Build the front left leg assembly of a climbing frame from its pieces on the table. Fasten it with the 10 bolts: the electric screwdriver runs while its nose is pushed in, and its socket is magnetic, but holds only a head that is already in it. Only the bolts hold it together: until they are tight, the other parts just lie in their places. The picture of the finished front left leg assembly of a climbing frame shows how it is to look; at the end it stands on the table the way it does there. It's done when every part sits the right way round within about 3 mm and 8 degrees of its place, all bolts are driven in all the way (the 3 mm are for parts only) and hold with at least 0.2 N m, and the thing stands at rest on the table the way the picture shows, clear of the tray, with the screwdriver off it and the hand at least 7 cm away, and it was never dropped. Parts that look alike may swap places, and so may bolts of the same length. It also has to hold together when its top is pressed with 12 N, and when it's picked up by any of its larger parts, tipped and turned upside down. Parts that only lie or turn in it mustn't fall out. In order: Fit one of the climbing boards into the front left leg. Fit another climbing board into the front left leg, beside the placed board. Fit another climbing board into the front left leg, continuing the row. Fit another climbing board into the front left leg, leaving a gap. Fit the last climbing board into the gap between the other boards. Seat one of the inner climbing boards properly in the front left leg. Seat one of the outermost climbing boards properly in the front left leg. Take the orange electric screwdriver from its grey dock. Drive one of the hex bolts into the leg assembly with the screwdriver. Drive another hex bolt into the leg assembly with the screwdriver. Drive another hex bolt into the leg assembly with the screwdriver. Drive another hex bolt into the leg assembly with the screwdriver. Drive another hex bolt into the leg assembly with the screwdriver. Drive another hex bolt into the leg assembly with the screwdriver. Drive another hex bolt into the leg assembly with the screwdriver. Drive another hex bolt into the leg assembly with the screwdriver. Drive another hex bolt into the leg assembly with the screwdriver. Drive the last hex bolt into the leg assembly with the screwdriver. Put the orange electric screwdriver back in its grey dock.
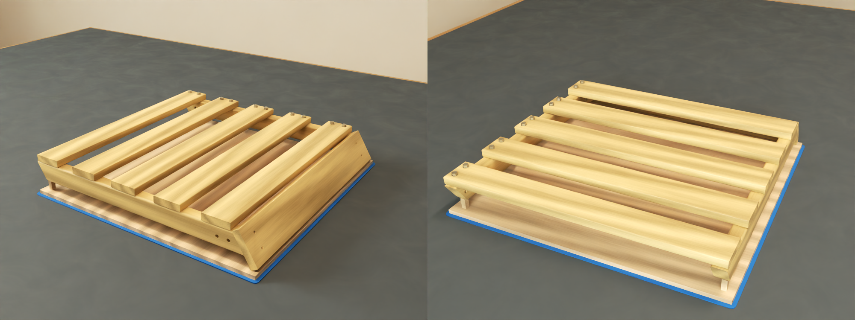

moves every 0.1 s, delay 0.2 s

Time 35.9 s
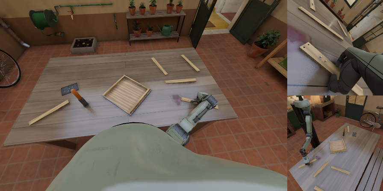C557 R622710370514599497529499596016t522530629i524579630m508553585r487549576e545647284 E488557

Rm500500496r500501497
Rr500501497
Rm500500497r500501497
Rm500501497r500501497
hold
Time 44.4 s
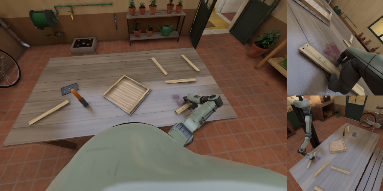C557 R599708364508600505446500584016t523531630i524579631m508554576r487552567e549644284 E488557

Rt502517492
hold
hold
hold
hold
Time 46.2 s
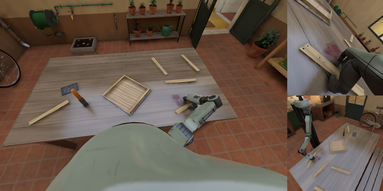C557 R599709364507600505446500584024t523526630i523585631m508553582r487549572e549644285 E488557

Rm500501504r500500503
hold
Ri499500499r500500501
hold
hold
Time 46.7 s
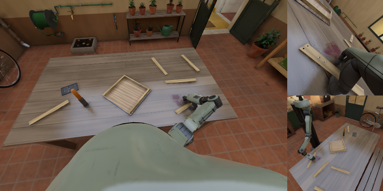C557 R599709364507600505446500584029t522523629i522590630m508553589r487548579e549644285 E488557

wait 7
R500498500
R499494500
R499489500
R500485500501503501500
R501483500502508501500
R500485500503514502500i500499500
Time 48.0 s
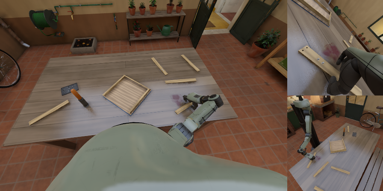C557 R599705364507600505447499585029t522523629i522590630m508553589r487548579e549645284 E488557

R500489500505520503500t500503500i501496499m500500499r500500499
R501493499506525504500t500506499i501493498m500500496r500500496
R500496499507528504500t500508498i501492498
R500498499507529504500t500499500i500502501m500499502r500500502
R500498499507530504500t500496501i499505502
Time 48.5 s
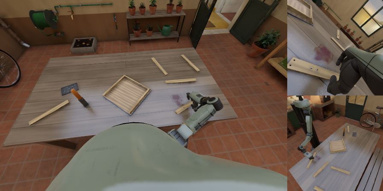C557 R600699365505599512485489598021t522528628i523584628m508553586r487548576e539653275 E488557

R500498499507530504500m500500503
R500499499507529503500
R500499499507529503500
R500499500507527503500
R500500500506526503500
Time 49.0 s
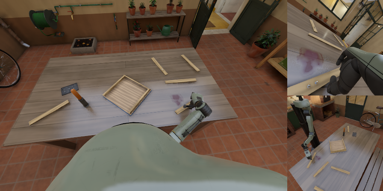C557 R601698364506598521536479591027t522524629i522589630m508552590r487548580e527660268 E488557

R499501500505524502500
R499501500505523502500
R500501500505523502500
R499501500505522502500
R499501500505522503500
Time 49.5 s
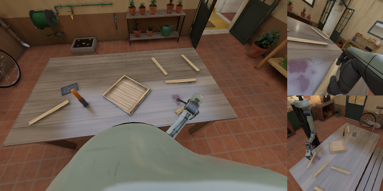C557 R601698364512595527575473561027t522524629i522589630m508553590r487548580e517663263 E488557

R500501500505522503500
R500502501505523503500
R499502501505524503500
R499502501505525503500
R499503501505527504500
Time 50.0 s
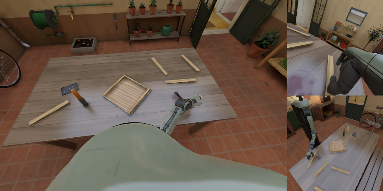C557 R602698363520593531595474516027t522524629i522589630m508553590r487548580e513663266 E488557

R499504501506528504500
R500504501506529504500
R500505501506530505500
R499505501506530505500
R499504501506530505500
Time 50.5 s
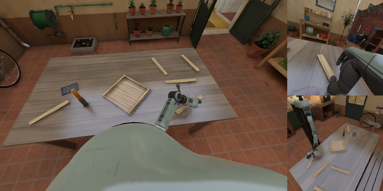C557 R602700363530591529591482462027t522524629i522589630m508553590r487548580e516659278 E488557

R500504501505529505500
R500504502505526505500
R499504501504522504500
R499502500502515503500
R500501500501509502500
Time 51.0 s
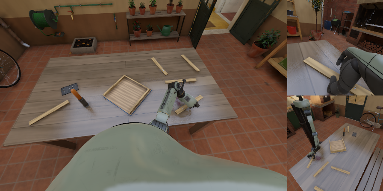C557 R601702363538590523561495421027t522524629i522589630m508553590r487548580e522650294 E488557

hold
hold
hold
hold
hold
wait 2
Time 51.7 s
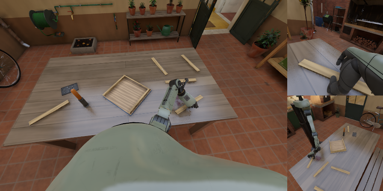C557 R601702363538590521555496416027t522524629i522589630m508553590r487548580e524648298 E488557

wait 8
R499501500
R499503500
R499508499
R500513498501501500500
R500514498
R499513499
R499510500
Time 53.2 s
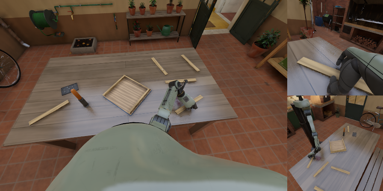C557 R601707362538590521554497416027t522524629i522589630m508553590r487548580e524648297 E488557

R499505500
R500502500
hold
Rt500503500i500497500
Rt500505500i501495500
